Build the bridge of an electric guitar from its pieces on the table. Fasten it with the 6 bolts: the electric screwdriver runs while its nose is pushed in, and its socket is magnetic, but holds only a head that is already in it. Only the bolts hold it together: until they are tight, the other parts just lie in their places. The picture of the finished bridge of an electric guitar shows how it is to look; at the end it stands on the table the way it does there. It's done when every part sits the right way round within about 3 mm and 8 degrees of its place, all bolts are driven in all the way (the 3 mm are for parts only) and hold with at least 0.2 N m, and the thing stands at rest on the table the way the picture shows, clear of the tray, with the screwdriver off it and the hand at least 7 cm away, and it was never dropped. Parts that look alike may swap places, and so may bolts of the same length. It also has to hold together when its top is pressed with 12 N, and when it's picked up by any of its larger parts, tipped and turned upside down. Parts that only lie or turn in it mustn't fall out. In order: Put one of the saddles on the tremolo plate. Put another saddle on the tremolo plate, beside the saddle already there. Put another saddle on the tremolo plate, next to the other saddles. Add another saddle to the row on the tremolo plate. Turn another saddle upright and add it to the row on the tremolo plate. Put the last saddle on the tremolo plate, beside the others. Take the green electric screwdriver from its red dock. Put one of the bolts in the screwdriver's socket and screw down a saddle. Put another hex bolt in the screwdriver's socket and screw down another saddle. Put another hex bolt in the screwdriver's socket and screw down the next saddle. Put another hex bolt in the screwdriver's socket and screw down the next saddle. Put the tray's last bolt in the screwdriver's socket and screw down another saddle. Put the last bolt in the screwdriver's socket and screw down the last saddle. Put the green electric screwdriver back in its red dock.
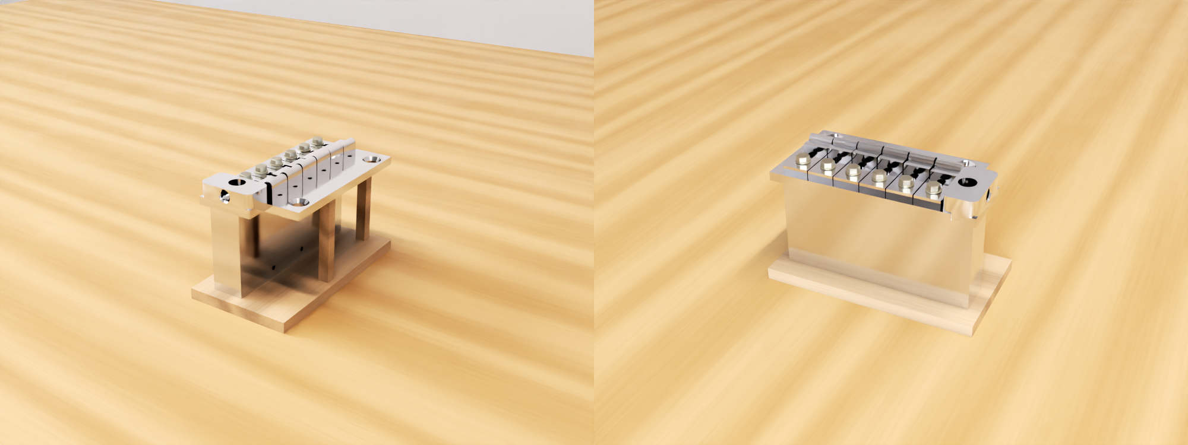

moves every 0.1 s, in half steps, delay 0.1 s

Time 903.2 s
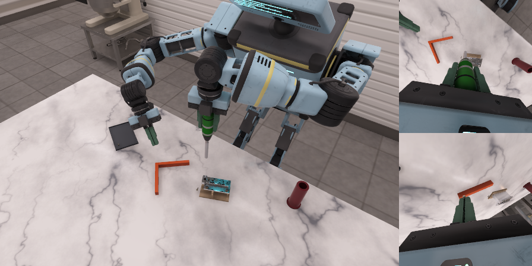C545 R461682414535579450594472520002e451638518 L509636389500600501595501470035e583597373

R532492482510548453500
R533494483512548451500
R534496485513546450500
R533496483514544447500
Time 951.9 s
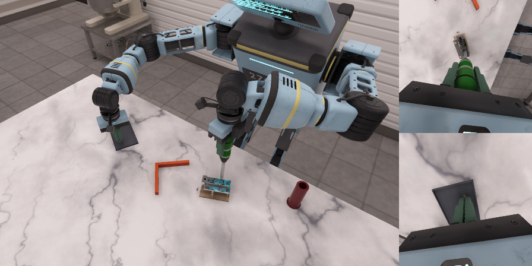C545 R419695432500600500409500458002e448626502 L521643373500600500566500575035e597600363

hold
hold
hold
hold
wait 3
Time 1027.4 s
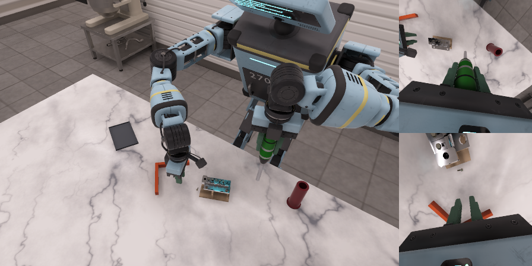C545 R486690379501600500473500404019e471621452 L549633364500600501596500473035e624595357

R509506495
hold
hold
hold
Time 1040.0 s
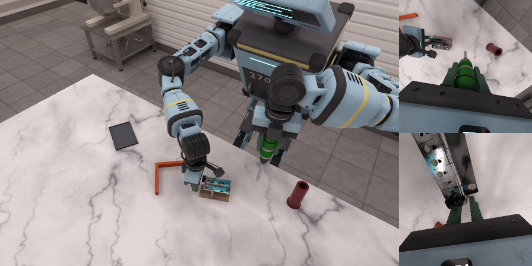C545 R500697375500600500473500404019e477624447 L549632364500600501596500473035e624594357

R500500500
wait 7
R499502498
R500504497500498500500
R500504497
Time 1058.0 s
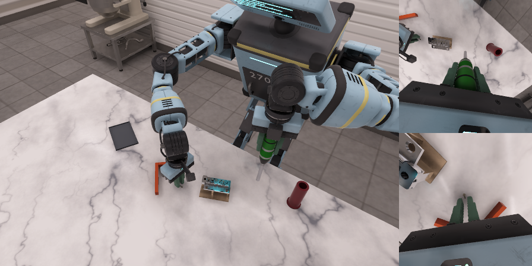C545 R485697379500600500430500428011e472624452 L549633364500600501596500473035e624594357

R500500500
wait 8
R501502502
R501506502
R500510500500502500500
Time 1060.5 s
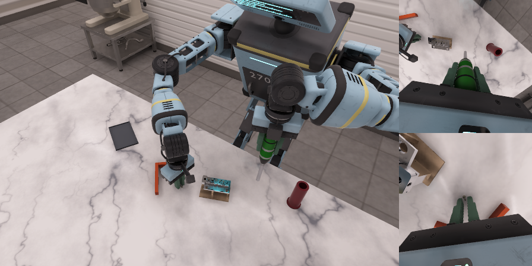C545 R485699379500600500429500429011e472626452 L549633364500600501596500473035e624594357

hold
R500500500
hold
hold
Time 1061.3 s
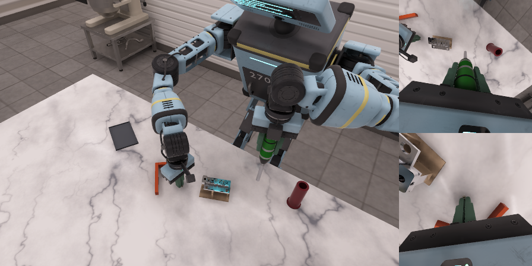C545 R485698379500600500429500429002e472625452 L549633364500600501596500473035e624594357

R500488500
R498490501
hold
R500498500
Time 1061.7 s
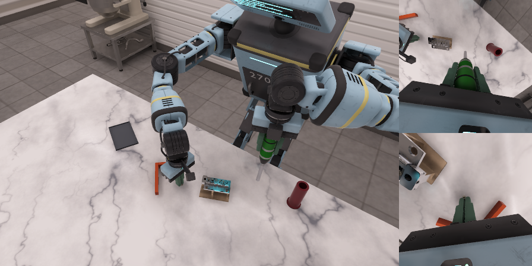C545 R485696379500600500429500429002e471624453 L549633364500600501596500473035e624594357

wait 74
R500498500
R501494502
R502486506493500495500
R506478511484502490500
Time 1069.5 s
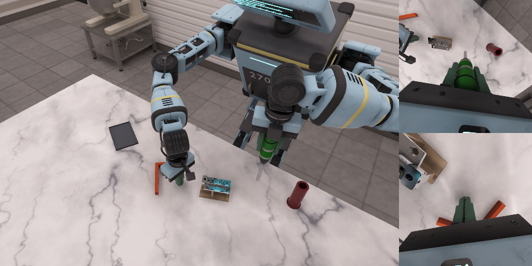C545 R485695379500600500429500429002e471624453 L549633364500600501596500473035e624594357

R512476518473506480500
R523478525463508471500
R528480531454508463500e434524614
R531480534449508459500
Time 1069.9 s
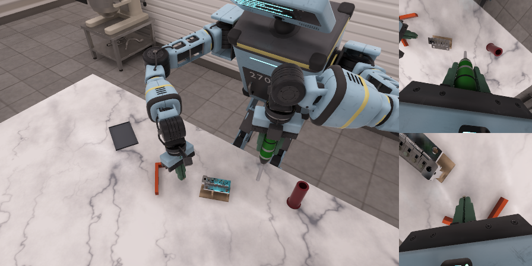C545 R488690382513597481426497432002e461624466 L549633364500600501596500473035e624594357

R532480533446510456500 L495498504
R532478533446508454500 L485500510
R533476530448506452500e487550610 L468502521
R534474526449506454500 L447504533
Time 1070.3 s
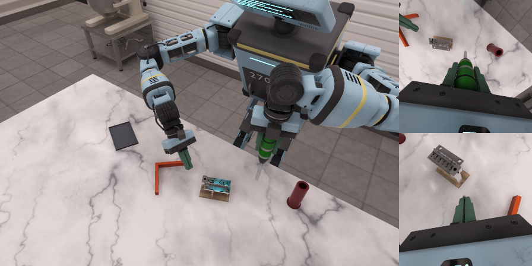C545 R494687388535579449421495438002e451633492 L548633364500600501596500473035e623594357

R532474523452506457500 L433504542
R528478518457506460500 L428504544
R526482512464504465500e535584552 L424504547
R531486503471502474500 L419504549
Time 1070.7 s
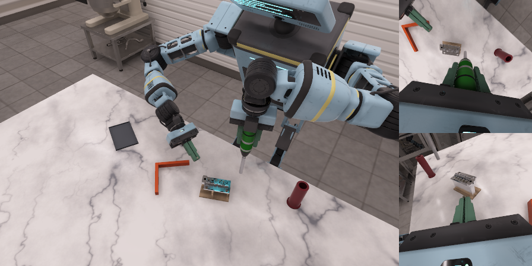C545 R502680394553537424418501443002e453646509 L535634373500600501596500473035e609594360

R534488490480502482500 L414504550
R530492483 L421504549
R522494482 L433504545
R515496490 L451502535
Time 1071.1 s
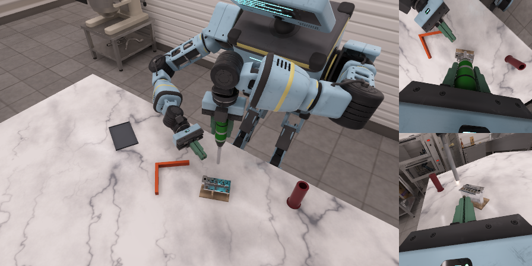C545 R507678393556518419417504444002e459658512 L519635382500600501596500473035e591594368

R506498495 L468502524
R503500500500500500500 L485500510
R502500499
hold
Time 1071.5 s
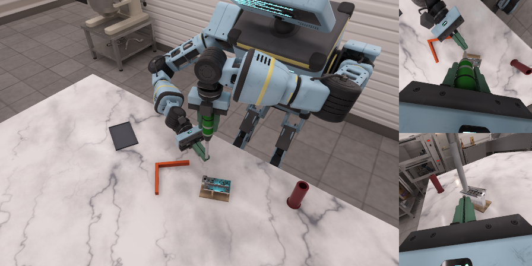C545 R510677391556518419417504444002e459657510 L509636389500600501596500473035e584594373

hold
hold
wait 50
R499498498
R499498496
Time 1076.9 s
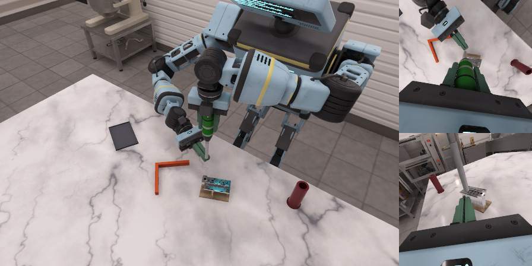C545 R510677391556518419417504444002e459658510 L509636389500600501596500473035e584594373

R498496491
R497496490
R497496490
R499498493
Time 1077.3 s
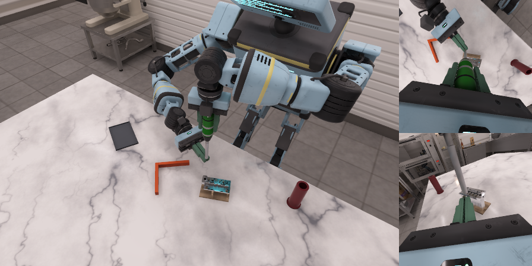C545 R510677390556518419417504444002e459657508 L509636389500600501596500473035e584594373

R500498497
hold
hold
hold
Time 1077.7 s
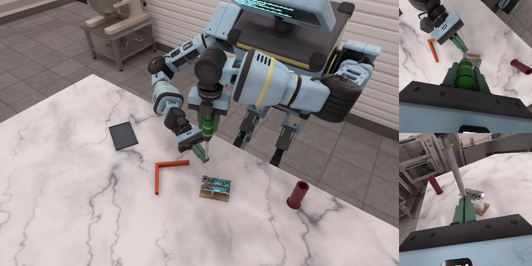C545 R509676389556518419417504444002e459657507 L509636389500600501596500473035e584594373

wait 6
R500498500
R499496498
R500496497
R500496497
R502496499
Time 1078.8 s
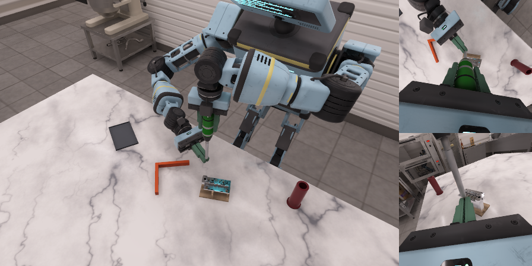C545 R509676388556518419417504444002e459657507 L509636389500600501596500473035e584594373

R500494500
L500498503500482500500e500490503
L500498503500456500500
L498500501500442500500
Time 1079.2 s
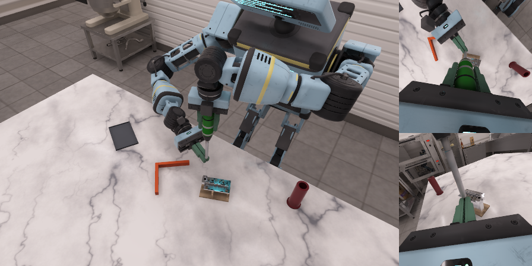C545 R509675388556518419417504444001e458656507 L509636389500600501598500482035e584593373

L498502501500440500500
L498500501500440500500
L498500501501440502500
L498500501501438502500
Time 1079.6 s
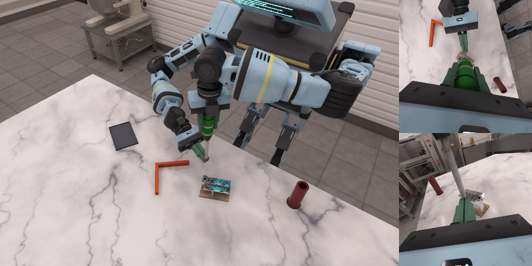C545 R509675388556518419417504444001e458656507 L509636389500600500598500522035e584591374

L498500501501438502500
L498500501501440502500
R503498500499500498500 L498500501501440502500e504488502
L500500500503456500500
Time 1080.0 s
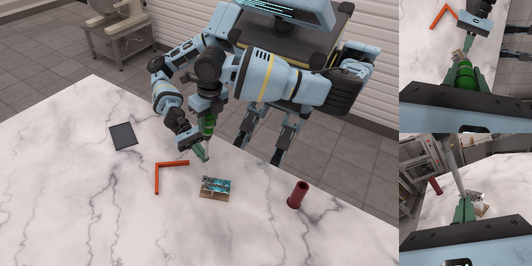C545 R509675388556518419417504444002e458656507 L509636389500600500574500567035e584590374

hold
R500500500
hold
L500498503501500502500
hold
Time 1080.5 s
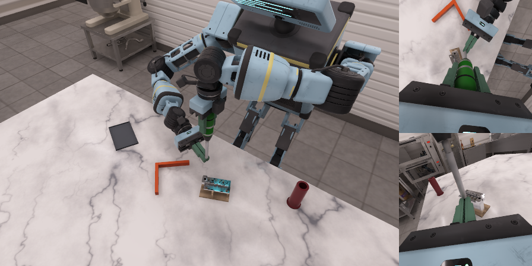C545 R509675388556517419417504444002e459657507 L509636389500600501564500577035e584589374

hold
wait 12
R500502497500500500514
R500502497500500500507
R500500500
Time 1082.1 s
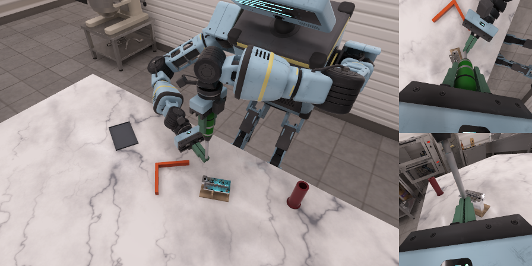C545 R509675388556517419417504444008e459657507 L509636389499600500564500577035e584589375

hold
hold
hold
hold
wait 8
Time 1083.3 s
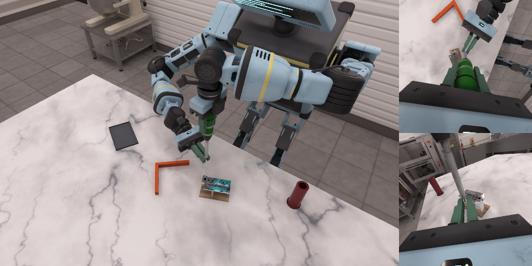C545 R509675388556517419417504444007e459657507 L509636389499600501564500577035e584589374

hold
hold
hold
hold
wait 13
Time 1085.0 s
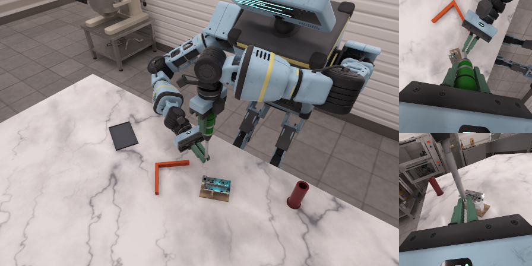C545 R509675388556517419417504444007e459657507 L509636389499600501564500577035e584589374

hold
hold
hold
hold
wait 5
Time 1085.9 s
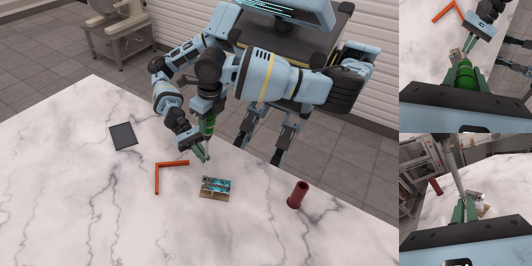C545 R509675388556517419417504444007e459657507 L509636389499600501564500577035e584589374

hold
hold
hold
hold
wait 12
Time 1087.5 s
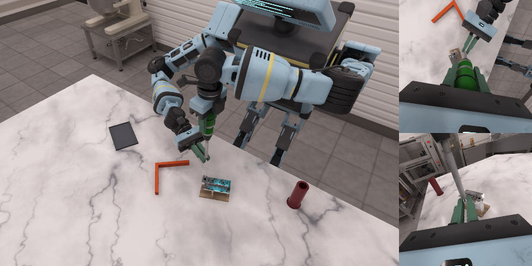C545 R509675388556517419417504444007e459657507 L509636389499600501564500577035e584589374

hold
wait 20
R498500501 L500496500
R497502505
R492504512 L500496500
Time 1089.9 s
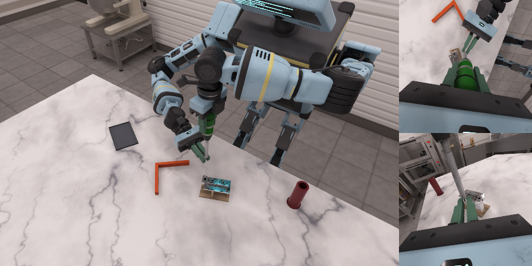C545 R509675389556517419417504444007e459657507 L509636389499600501564500577035e584589374

R487504519500500500533 L502496499
R477500529 L505496496
R466498541 L509498492
R452496558 L519500485
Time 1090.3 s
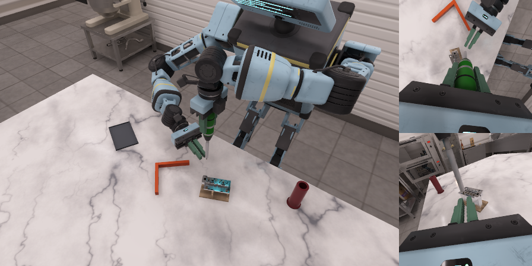C545 R506675393556517419417504444007e459657512 L509635389499600501564500577035e585589374

R442492571 L529504476
R436488576 L540506464
R433488573 L548510458
R443490563 L550510457
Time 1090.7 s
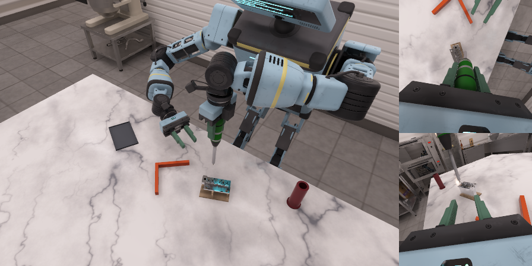C545 R494674407556518419417504444040e459654528 L515637384499600501564500577035e591590370

R454492551 L548512458
R471494531 L542514466
R487496516 L534516475
R497500505 L520512483
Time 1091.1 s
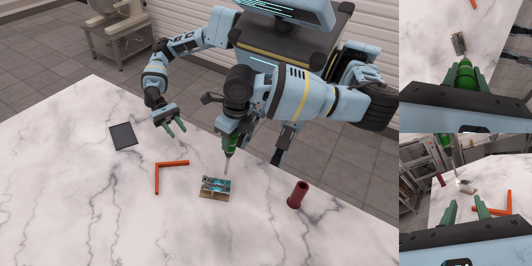C545 R484672418556517419417504444040e460649538 L526640374499600501564500577035e602592363

R498500501 L508510491
L503506497
hold
hold
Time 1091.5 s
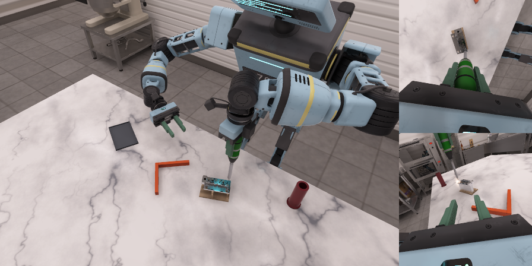C545 R483672419556517419417504444040e460649539 L528642372499600501564500577035e605593362

hold
hold
hold
hold
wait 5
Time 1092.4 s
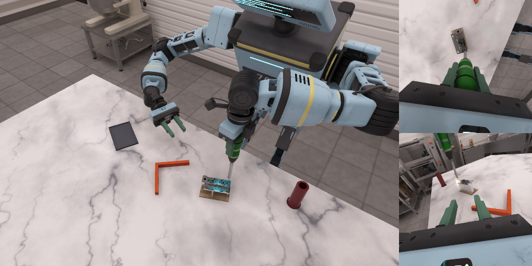C545 R484672419556517419417504444040e460649539 L528642372499600501564500577035e605593362

hold
hold
hold
hold
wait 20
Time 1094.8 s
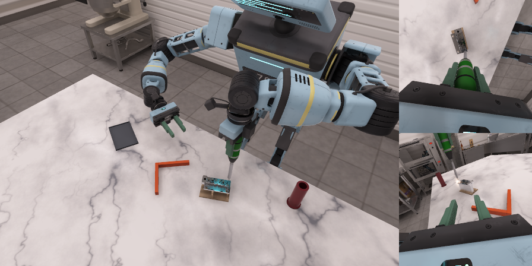C545 R484672419556517419417504444040e460649539 L528642372499600501564500577035e605593362

hold
hold
hold
hold
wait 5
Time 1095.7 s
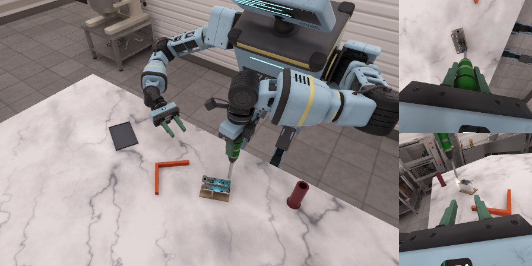C545 R484672419556517419417504444040e460649539 L528642372499600501564500577035e605593362

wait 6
L497502500
L494504499
L494506499
L496508498
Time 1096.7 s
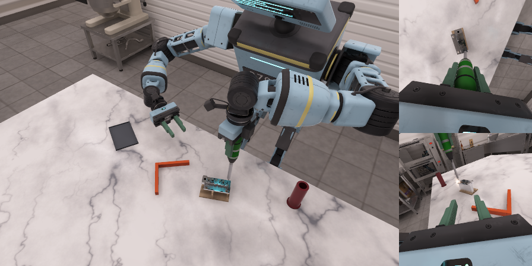C545 R484672419556517419417504444040e460649539 L527643372499600501564500577035e604594362

L499506498
L500504500
L500502500
L500502500
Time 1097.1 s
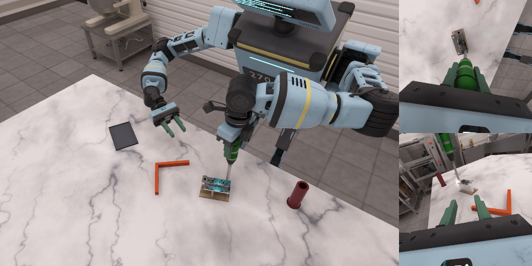C545 R484672419556517419417504444040e460649539 L527645372499600501564500577035e604595362

L499504498
L499506498
L500504500
L500504500
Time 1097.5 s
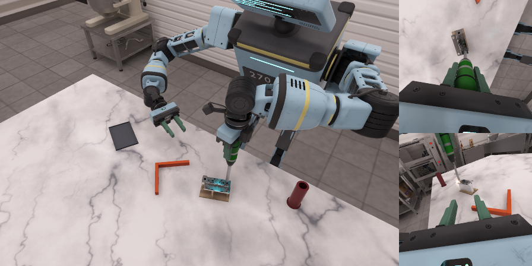C545 R484672419556517419417504444040e460649539 L526646372499600501564500577035e603595361

L500498500
hold
hold
hold
hold
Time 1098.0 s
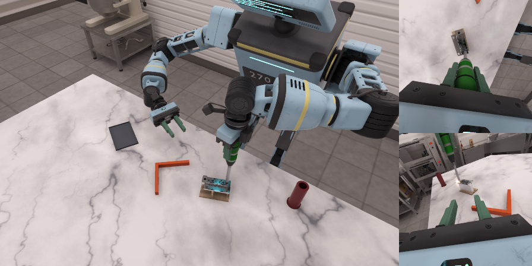C545 R484672419556517419417504444040e460649539 L526646372499600501564500577035e603596361

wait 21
L503496500
hold
L501496502
L501500502
L501502502
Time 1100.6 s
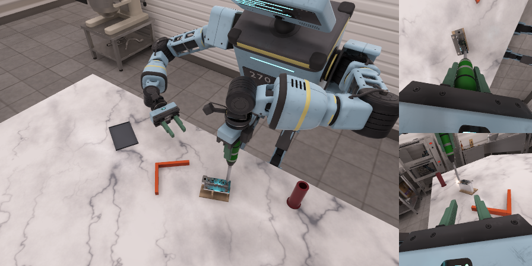C545 R484672419556517419417504444040e460649539 L527646372499600501564500577035e604595361

hold
L501502502
L501502502
L498502501
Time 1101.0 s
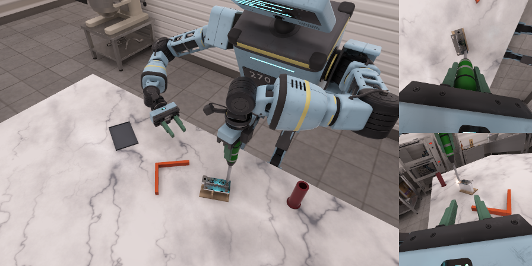C545 R484672419556517419417504444040e460649539 L527647372499600501564500577035e604596361

L498502501
L500502500
L500502500
L500502500
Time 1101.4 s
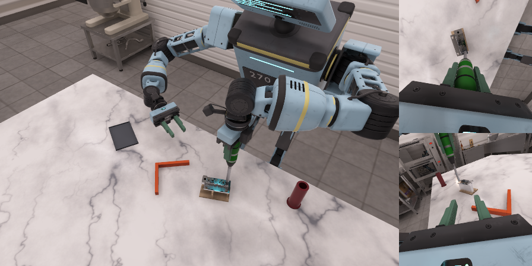C545 R484672419556517419417504444040e460649539 L527648372499600501564500577035e604596361

L500504500
L500498500
hold
hold
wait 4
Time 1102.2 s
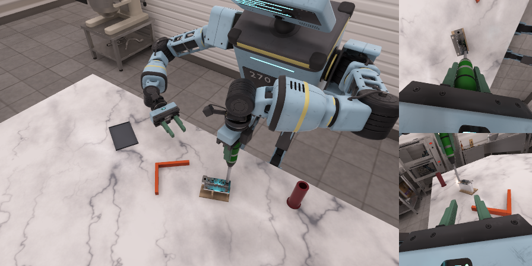C545 R484672419556517419417504444040e460649539 L527648372499600501564500577035e604596361

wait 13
L500504500
L500512500
L500516500
L500514500
L500512500
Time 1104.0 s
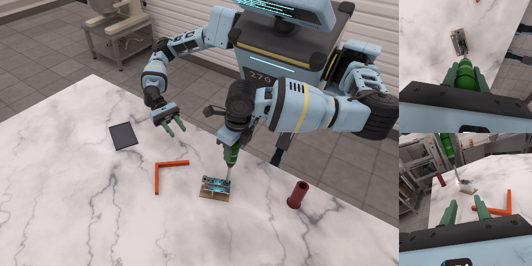C545 R484672419556517419417504444040e460649539 L527649372499600501564500577035e604597361

L500512500
L500514500
hold
hold
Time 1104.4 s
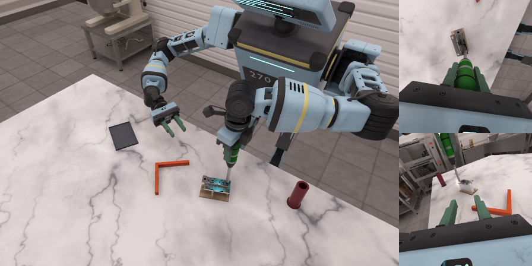C545 R484672419556517419417504444040e460649539 L527649372499600501564500577035e604597361

L502512499
hold
hold
L500510500
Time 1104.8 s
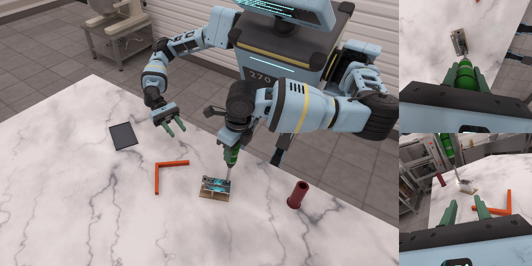C545 R484672419556517419417504444040e460649539 L527649372499600501564500577035e604597361

hold
hold
hold
L500510500
